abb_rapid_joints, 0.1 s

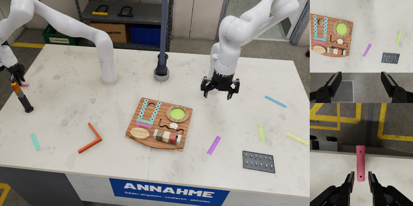R joints -61 50 29 86 -28 51 13, 179 -857 44, -1 0 -100, -100 -7 1, 33. L joints -37 33 -80 80 32 93 141, 473 268 355, 0 0 -100, 0 100 0, 85. Camera 1191 88 1103, -65 -7 -75, -11 99 0
T_ROB_R: MoveAbsJ [-60.8,50.0,28.5,86.4,-27.9,50.8,12.8], vmax, fine, tool0;
T_ROB_R: g_MoveTo 33.0;
T_ROB_L: MoveAbsJ [-36.5,32.9,-79.8,79.5,32.4,93.3,140.7], vmax, fine, tool0;
T_ROB_L: g_MoveTo 85.4;

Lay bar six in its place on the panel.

T_ROB_R: MoveAbsJ [-63.1,54.4,28.5,76.1,-27.7,56.5,11.1], vmax, fine, tool0;
